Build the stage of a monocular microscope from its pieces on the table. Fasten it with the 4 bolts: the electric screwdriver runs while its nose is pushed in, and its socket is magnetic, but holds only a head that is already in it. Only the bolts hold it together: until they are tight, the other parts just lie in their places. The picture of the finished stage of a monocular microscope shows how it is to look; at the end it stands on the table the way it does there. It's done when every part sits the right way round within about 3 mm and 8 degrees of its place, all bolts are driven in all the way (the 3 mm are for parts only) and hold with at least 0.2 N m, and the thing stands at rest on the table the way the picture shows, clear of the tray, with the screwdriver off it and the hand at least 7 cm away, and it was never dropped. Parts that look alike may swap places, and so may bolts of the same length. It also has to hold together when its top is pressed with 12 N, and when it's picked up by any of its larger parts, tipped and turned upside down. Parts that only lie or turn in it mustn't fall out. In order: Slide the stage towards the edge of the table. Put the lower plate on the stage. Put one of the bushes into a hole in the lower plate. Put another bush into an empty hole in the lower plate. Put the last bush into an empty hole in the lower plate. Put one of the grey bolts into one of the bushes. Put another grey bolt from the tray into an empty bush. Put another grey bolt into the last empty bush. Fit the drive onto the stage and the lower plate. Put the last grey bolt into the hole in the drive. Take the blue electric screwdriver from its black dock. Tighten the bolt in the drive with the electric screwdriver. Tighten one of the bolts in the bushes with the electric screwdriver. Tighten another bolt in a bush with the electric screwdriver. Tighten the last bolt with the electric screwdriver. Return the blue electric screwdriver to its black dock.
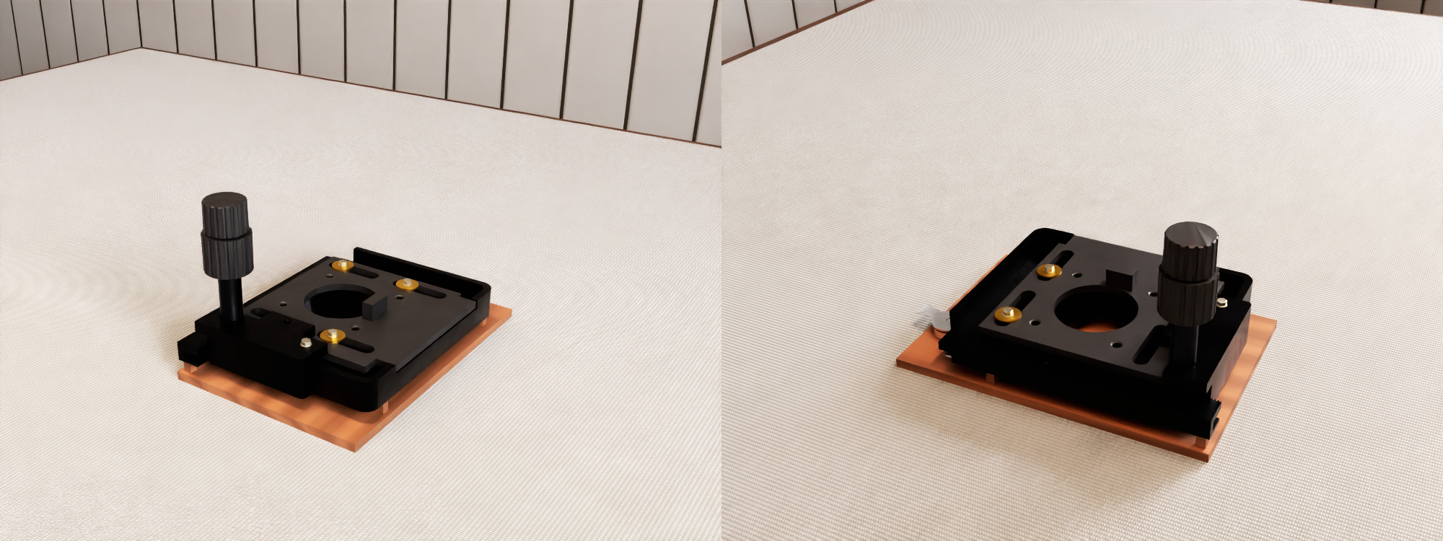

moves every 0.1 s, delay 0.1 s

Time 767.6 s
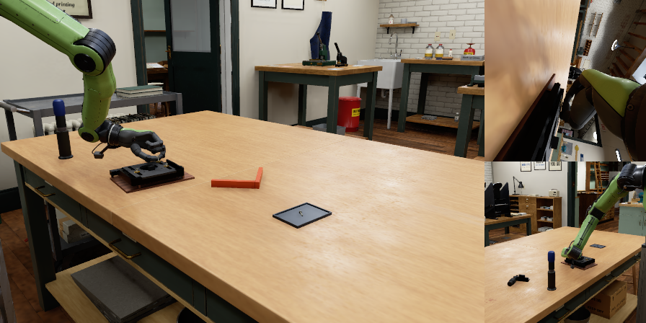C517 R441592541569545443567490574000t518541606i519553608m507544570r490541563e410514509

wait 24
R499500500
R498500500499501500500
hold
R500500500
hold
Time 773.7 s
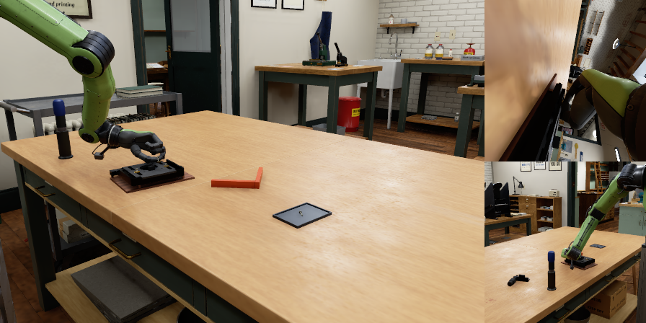C517 R440593541568544442568491573000t518541606i519553608m507544571r490541563e409515509

hold
hold
hold
hold
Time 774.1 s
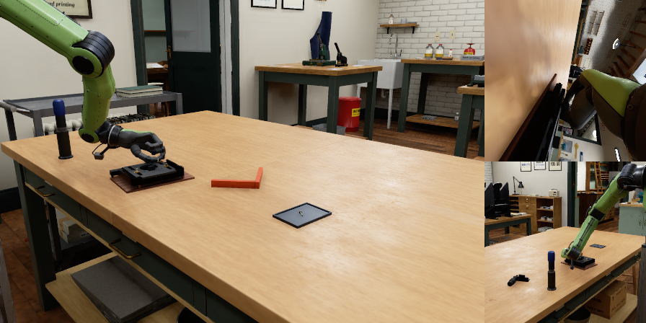C517 R440593541568544442568491573000t518541606i519553608m507544571r490541563e409515509

hold
hold
hold
hold
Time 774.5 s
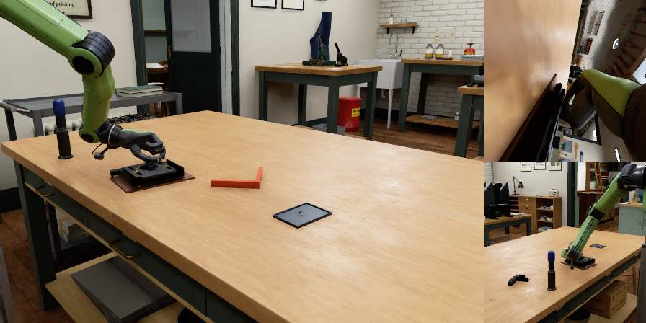C517 R440593541568544442568491573000t518541606i519553608m507544571r490541563e409515509

hold
hold
hold
hold
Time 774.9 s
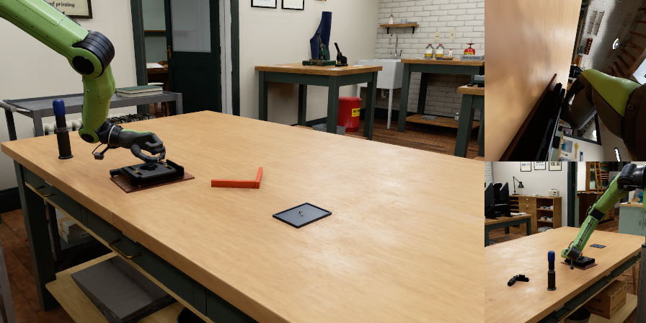C517 R440593541568544442568491573000t518541606i519553608m507544571r490541563e409515509

hold
hold
hold
hold
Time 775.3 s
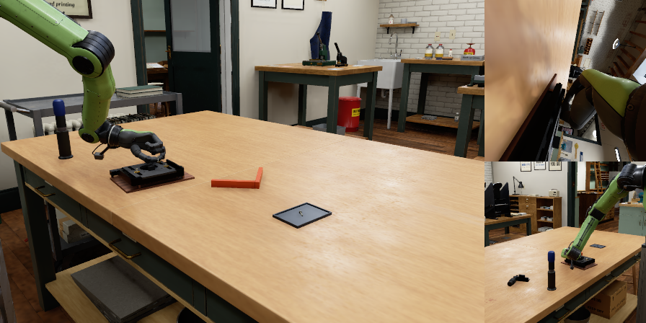C517 R440593541568544442568491573000t518541606i519553608m507544571r490541563e409515509

Rt500499500i500501500
Rt500498500i500502500
hold
Rt500498500
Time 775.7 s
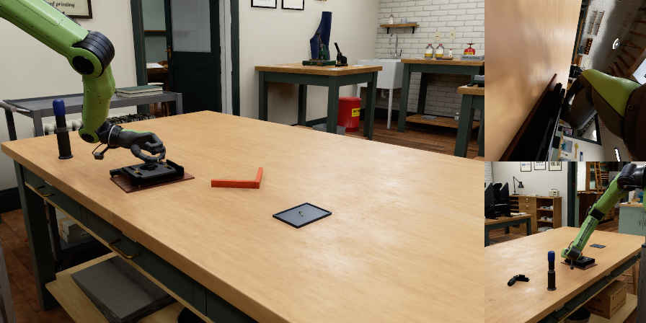C517 R440593541568544442568491573000t518540606i519555608m507544571r490541563e409515509

hold
hold
hold
hold
